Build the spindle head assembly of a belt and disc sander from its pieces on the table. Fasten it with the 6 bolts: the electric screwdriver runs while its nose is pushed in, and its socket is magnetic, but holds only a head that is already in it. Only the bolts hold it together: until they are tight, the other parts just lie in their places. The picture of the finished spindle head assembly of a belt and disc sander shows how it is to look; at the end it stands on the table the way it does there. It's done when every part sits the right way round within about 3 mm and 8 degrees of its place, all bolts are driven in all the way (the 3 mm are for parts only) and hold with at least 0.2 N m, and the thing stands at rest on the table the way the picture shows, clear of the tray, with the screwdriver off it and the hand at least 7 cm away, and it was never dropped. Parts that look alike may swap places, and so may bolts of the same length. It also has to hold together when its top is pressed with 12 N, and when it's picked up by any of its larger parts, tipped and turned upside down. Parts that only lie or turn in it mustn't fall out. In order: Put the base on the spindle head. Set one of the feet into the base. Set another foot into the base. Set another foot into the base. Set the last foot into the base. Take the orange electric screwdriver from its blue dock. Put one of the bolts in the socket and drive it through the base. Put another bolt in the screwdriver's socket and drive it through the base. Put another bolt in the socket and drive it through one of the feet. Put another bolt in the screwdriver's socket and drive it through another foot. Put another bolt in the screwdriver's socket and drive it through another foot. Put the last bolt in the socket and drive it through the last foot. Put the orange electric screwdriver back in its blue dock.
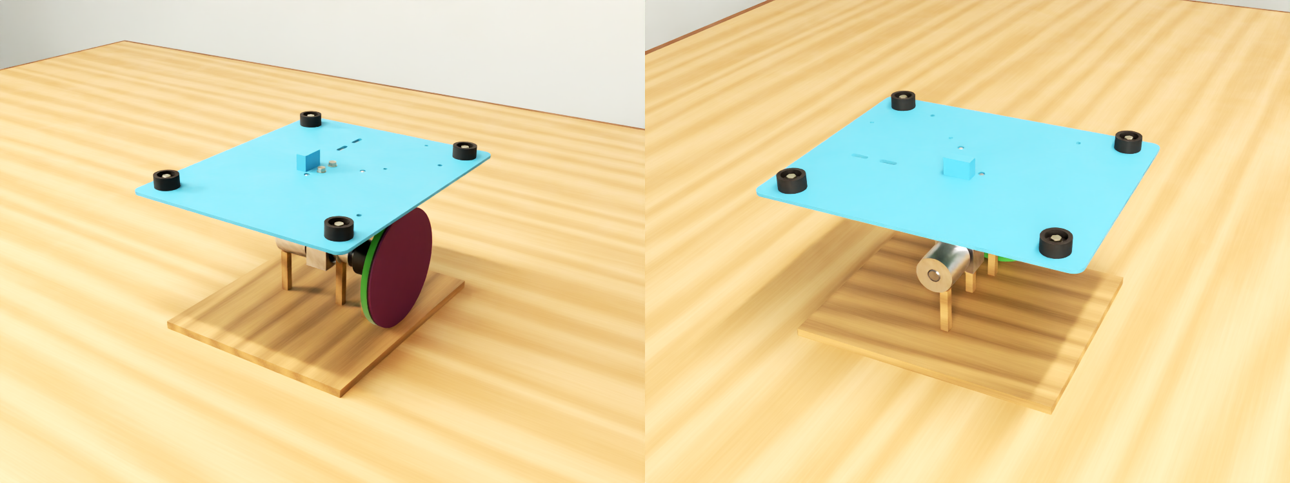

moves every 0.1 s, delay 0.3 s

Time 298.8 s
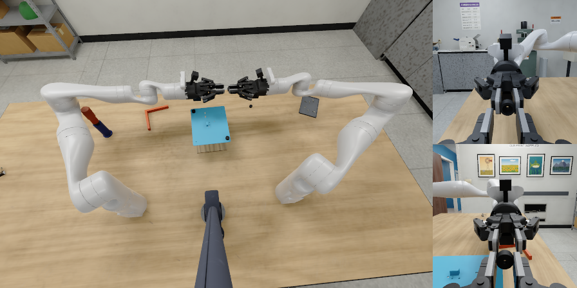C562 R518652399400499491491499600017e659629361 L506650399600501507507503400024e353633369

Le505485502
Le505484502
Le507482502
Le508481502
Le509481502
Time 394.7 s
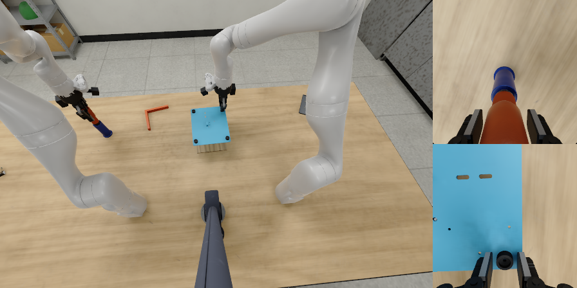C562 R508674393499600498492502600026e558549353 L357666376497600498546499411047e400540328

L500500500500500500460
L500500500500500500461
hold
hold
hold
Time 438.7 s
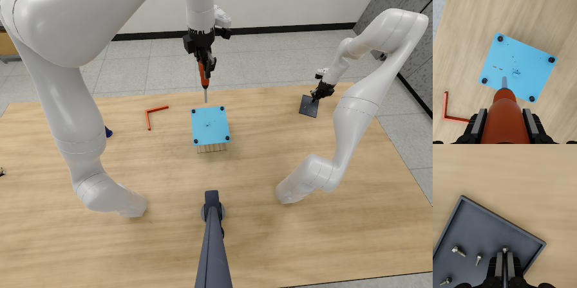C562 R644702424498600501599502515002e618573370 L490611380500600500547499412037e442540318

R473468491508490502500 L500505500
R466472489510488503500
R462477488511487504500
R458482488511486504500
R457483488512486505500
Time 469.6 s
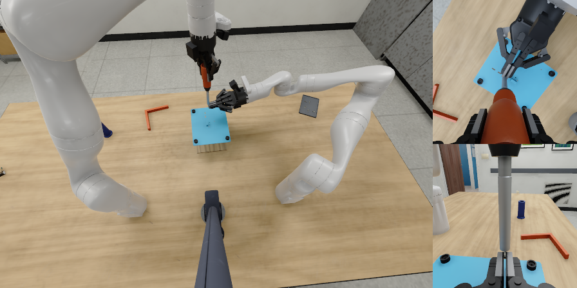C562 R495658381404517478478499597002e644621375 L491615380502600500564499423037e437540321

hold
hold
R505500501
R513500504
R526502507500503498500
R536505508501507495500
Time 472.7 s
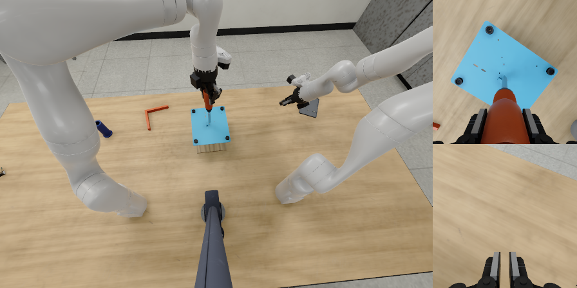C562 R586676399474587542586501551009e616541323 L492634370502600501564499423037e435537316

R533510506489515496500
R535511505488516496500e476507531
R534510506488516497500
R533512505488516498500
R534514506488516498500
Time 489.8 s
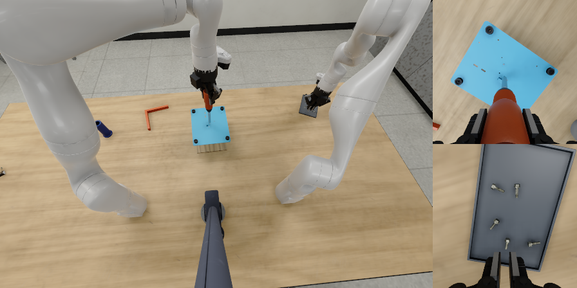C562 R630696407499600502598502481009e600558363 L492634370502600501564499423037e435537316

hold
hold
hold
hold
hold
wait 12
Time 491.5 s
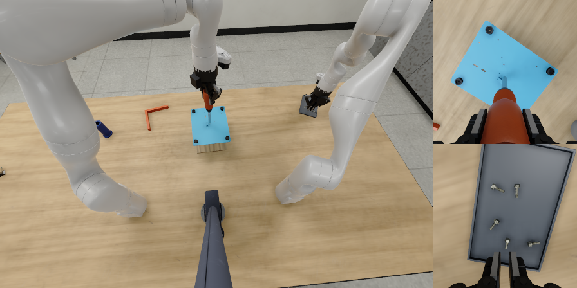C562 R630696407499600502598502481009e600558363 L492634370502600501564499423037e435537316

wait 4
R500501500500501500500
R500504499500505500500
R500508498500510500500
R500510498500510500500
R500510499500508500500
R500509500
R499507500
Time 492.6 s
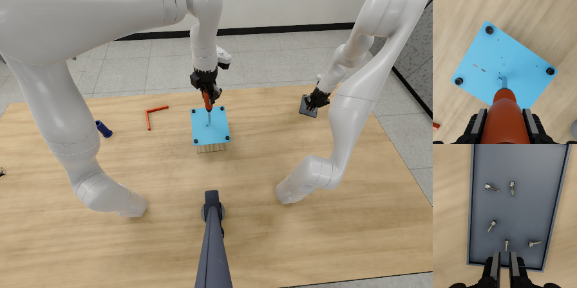C562 R630698407499600502596502472009e600559364 L492634370502600501564499423037e435537316

R500505500
hold
R500502500
R500501500500500500491
hold
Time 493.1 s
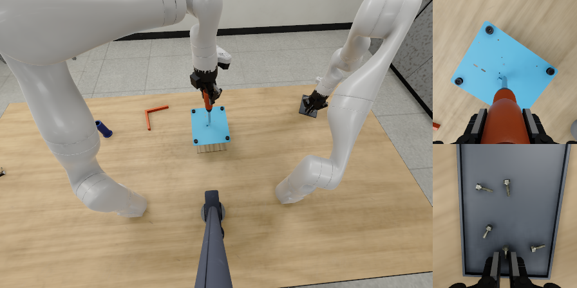C562 R630702406499600502594502467009e600561367 L492634370502600501564499423037e435537316

hold
hold
hold
hold
hold
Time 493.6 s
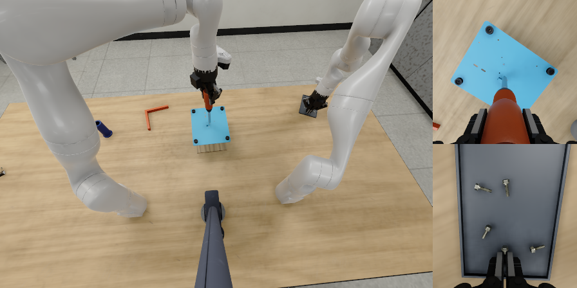C562 R630702406499600502594502467002e601561367 L492634370502600501564499423037e435537316

hold
hold
Re504500499
hold
hold
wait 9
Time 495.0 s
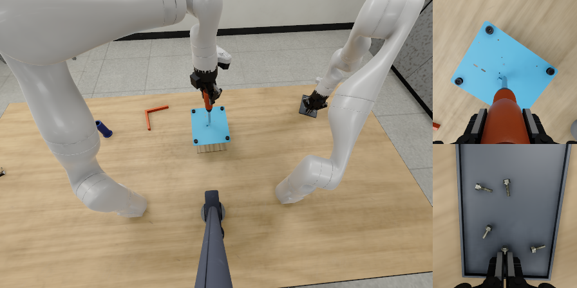C562 R630702406499600502594502467002e601561366 L492634370502600501564499423037e435537316

hold
hold
hold
hold
hold
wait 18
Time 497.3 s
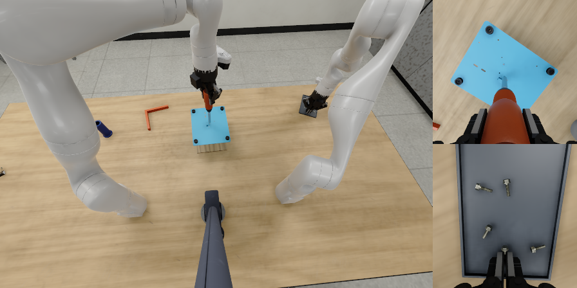C562 R630702406499600502594502467002e601561366 L492634370502600501564499423037e435537316

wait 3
L500501500
L499505500
L499507500
L499505500
L500502500
L500502500
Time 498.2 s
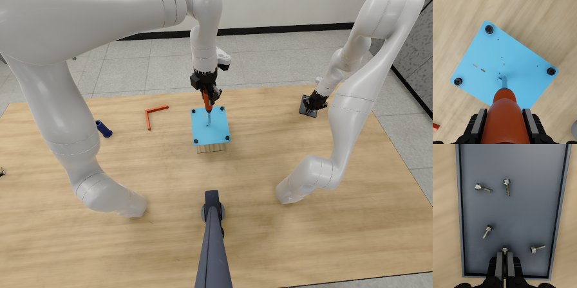C562 R630702406499600502594502467002e601561366 L492635369502600501564499423037e435537316

L500501500
hold
hold
L500499500
hold
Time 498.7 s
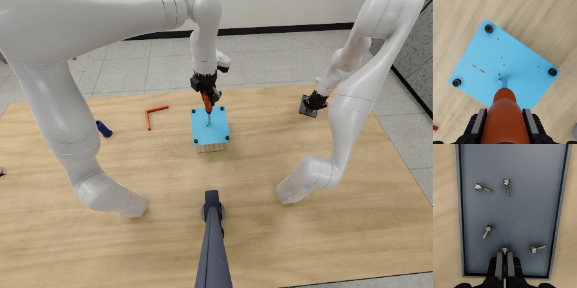C562 R630702406499600502594502467002e601561366 L492637370502600501564499423037e436537316

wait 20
L500501500
L500504500
L501507500500500501500
L501507500
L500508500
L499507500
hold
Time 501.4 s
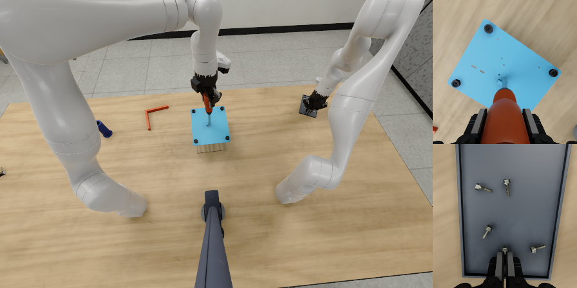C562 R630702406499600502594502467002e601561366 L492638370502600501564499423037e436538316

L500507500
hold
L500507500
hold
hold
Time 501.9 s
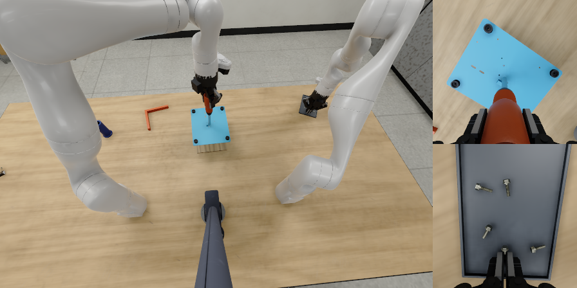C562 R630702406499600502594502467002e601561366 L492639370501600501564500423037e436538317

L499508500
hold
hold
hold
hold
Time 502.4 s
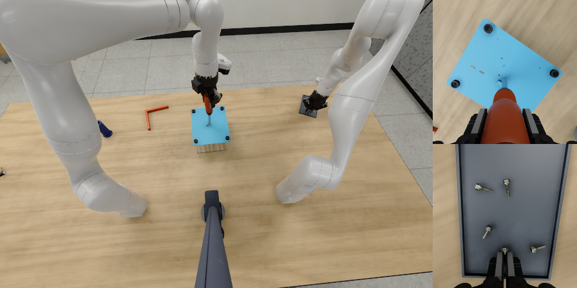C562 R630702406499600502594502467002e601561366 L492639370501600501564500423037e437538317

hold
hold
hold
hold
hold
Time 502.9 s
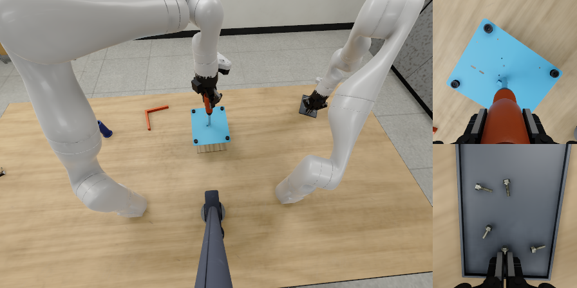C562 R630702406499600502594502467002e601561366 L492639370501600501564499423037e437538317

Le494500505
hold
hold
hold
L499507500
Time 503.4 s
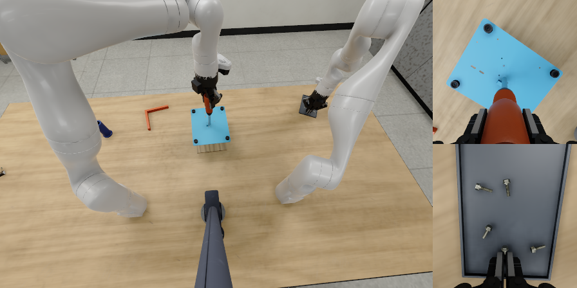C562 R630702406499600502594502467002e601561366 L492640370501600501564500423037e436538317

hold
hold
L500507500
hold
hold
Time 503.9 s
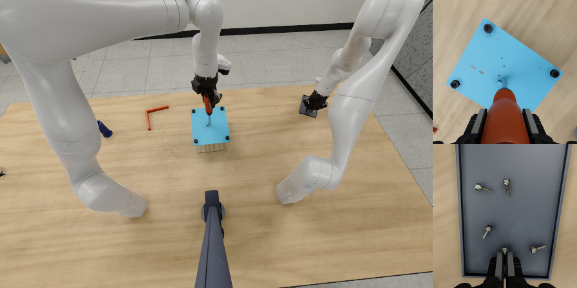C562 R630702406499600502594502467002e601561366 L492640370501600501564500423037e436538318

L499507500
hold
L499507500
hold
hold
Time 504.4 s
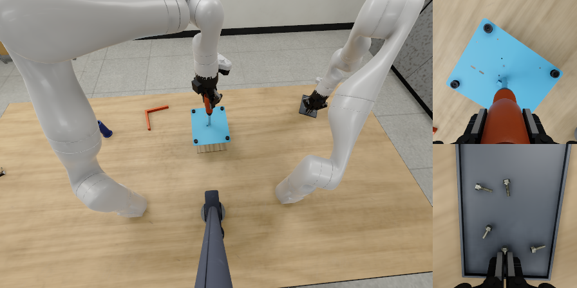C562 R630702406499600502594502467002e601561366 L492640370501600501564500423037e436538318

hold
hold
L499507500
hold
hold
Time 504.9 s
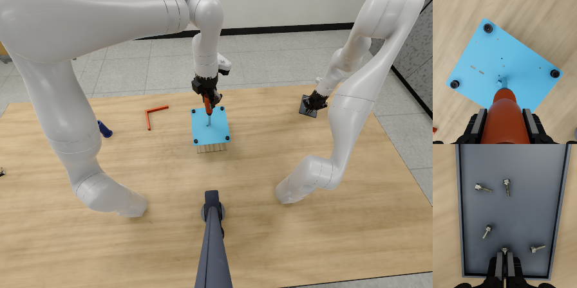C562 R630702406499600502594502467002e601561366 L492640370501600501564500423037e436538318

hold
L500507500
hold
hold
L499507500
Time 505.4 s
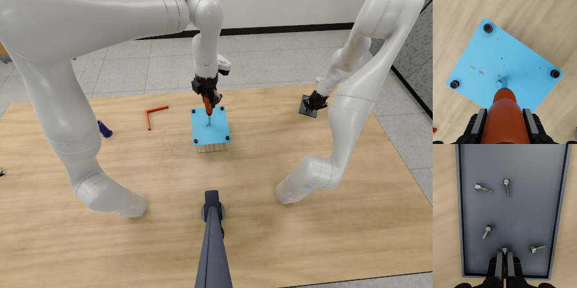C562 R630702406499600502594502467002e601561366 L492640370501600501564500423037e436538318

hold
L499507500
hold
hold
L500508500
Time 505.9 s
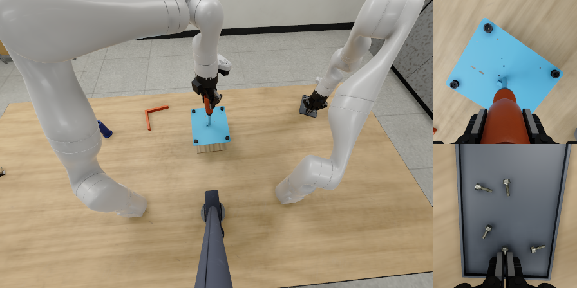C562 R630702406499600502594502467002e601561366 L492640370501600500564499423037e436538318

hold
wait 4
Le493501506
Le493501506
L499508500
hold
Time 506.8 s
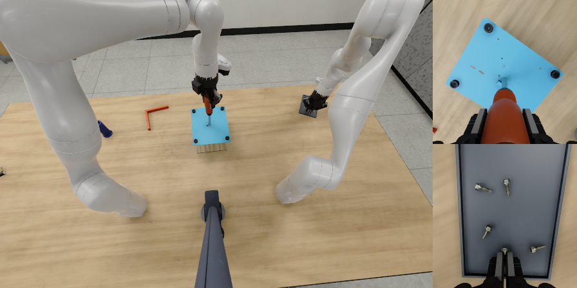C562 R630702406499600502594502467002e601561366 L492640370501600501564500423037e436538318

hold
hold
hold
hold
hold
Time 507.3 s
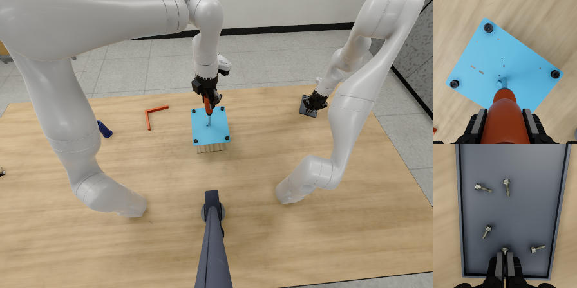C562 R630702406499600502594502467002e601561366 L492640370501600501564500423037e435538319

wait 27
R500500500
R499493500 L499505500
R498484501 L499501500
R490472501503495498500 L499497500
R479466498506490498500 L499496500
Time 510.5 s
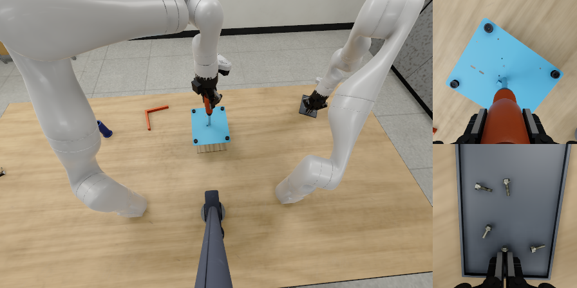C562 R630702406499600502594502467002e601561366 L492640370501600501564500423037e435538319

R470467496509486498500 L499494500
R469473495510485498500 L499490500
R468481493510484498500 L500482500
R468484495511484499500 L501478501
R468488495511484500500 L500471505
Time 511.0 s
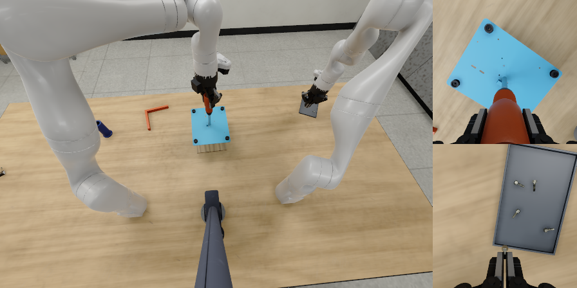C562 R621687405500599511598502482002e595550355 L492638370502600501564499423037e434538318

R468490493511484501500 L497464509
R466490492511483502500 L495460514
R466489493511483503500 L495459517
R468491494510485503500 L495466516
R470494493509486504500 L495476513
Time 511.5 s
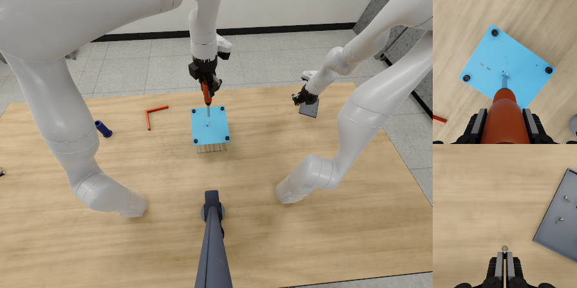C562 R604680402496595530599501512002e594540338 L491624372501600501564500423037e434537317

R471494494509486504500 L496488508
R471493495509486505500 L498498505
R470493496508485505500 L500503502
R469494495509485506500
R467494495509484507500 L500500499
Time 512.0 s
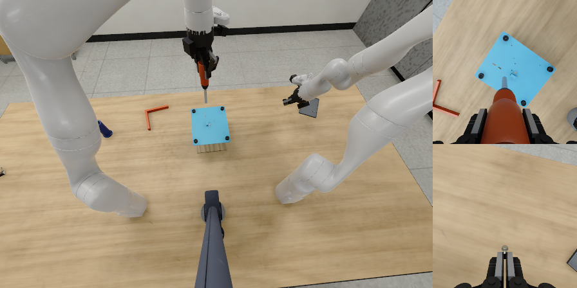C562 R588676399482588543592500539002e606538325 L489611378501600501564499423037e434539321

R466492495509484508500
R466490495509483508500 L500499500
R467491494509483509500
R467492494508484509500
R466493494507484510500
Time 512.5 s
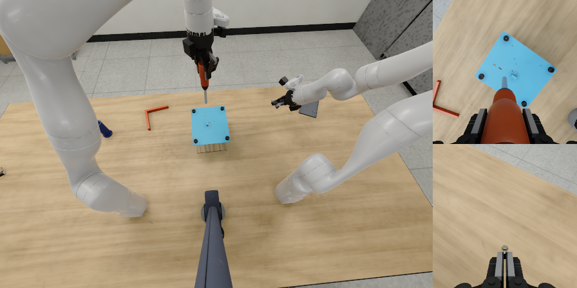C562 R571673396461579548578500563002e628546320 L489612379501600501564500423037e434539321

R466493493507483510500
R467493493506483510500
R467492493506484510500
R466492493505484510500
R465492493504483510500
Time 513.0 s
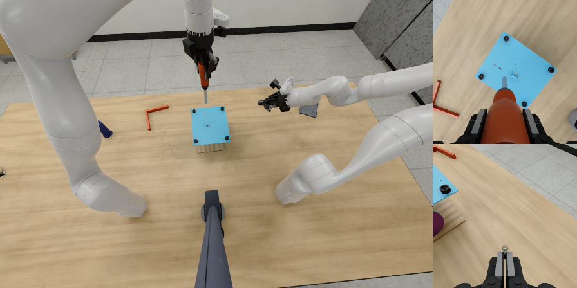C562 R553669393436564542555500584002e650564323 L489612379501600501564500423037e434539321

R465492493503483510500
R465492492503483511500
R465492492503484511500
R464492492502484511500e499544536
R464492492501484511500
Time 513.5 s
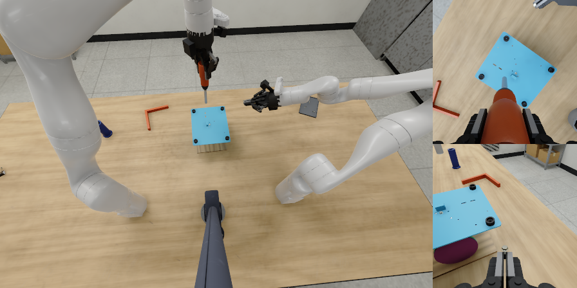C562 R535664390416548524527500596002e662586334 L489612379501600501564500423037e435539321

R465492492500484511500
R464492491500483511500
R462492490500483511500
R459493489499485510500
R460494489498488508500
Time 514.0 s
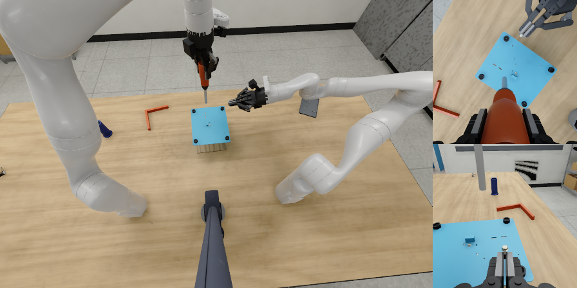C562 R516660386404530498498500600002e661610353 L489612379501600501564500423037e435539321

R468497492499493505500
R480499497
R490500499
L500499500
hold
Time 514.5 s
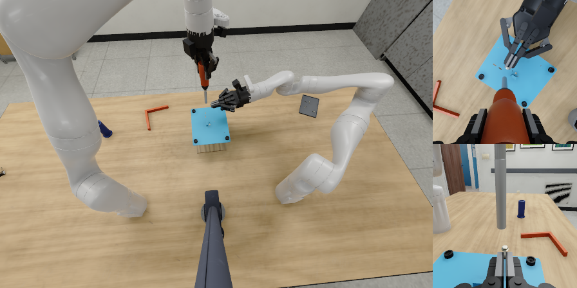C562 R497657381404516477477499597002e647628373 L489612379501600501564500423037e435539321

hold
hold
hold
hold
hold
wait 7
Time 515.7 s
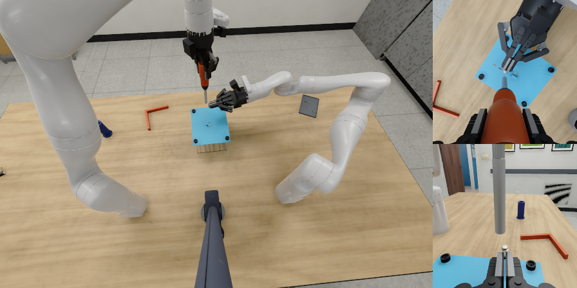C562 R495657381404516478477499597002e646628374 L489612379501600501564500423037e435539321

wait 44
L501500500
L504501502
L507502504
L507503505
L505503504
L502503502
L501502501
L500502500
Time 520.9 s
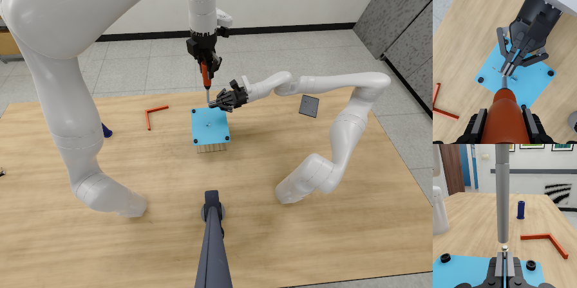C562 R495657381404516478477499597002e646628374 L492613380501600501564500423037e436540323

L499501500500498499500
L499500500500492499500
R500499500 L500500501500485500500
L500500500500482500500
L500500500500482500500
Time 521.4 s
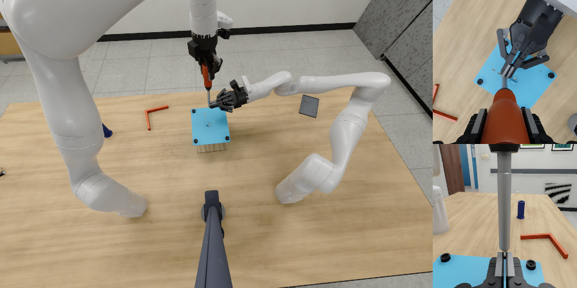C562 R495658381404516478477499597002e646628374 L492614381502600501565499424037e437541324

L499500500500482500500
L500500500500482500500
L500500500500482500500
L500500500500482500500
L499500500500482500500
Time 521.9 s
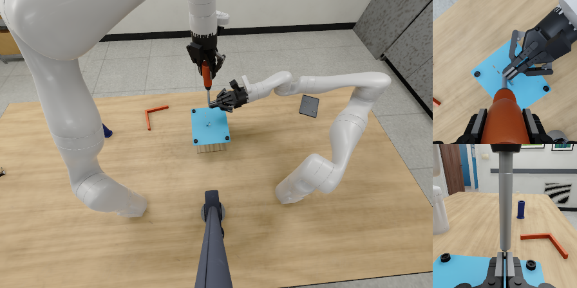C562 R495658381404516478477499597002e646628374 L492614381502600501586499449037e437540322

L500500500500482500500
L500500500500482500500
L500500500500482500500
L499500500500482500500
L499500500500483500500
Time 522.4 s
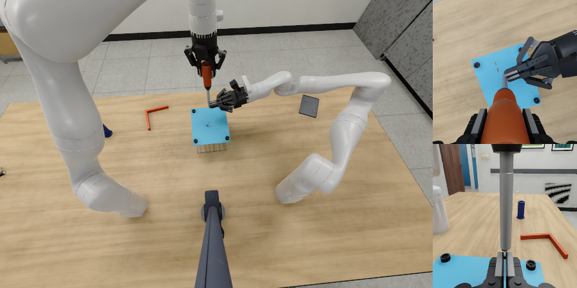C562 R495657381404516478477499597002e646628374 L491614381502600502598499481037e439540321

L500500501499483500500
L500500501499482500500
L500500500500482500500
L499500500500482500500
L499500500500482500500
